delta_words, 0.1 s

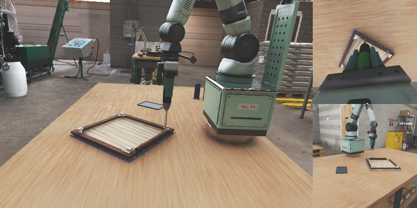R 56 198 819, 0 100 1, 11 0 -99, 35. Camera 396, 2 29 96, 100 -5 0

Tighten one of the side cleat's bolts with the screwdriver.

R right 1 down 3 tipaway 0 close 10
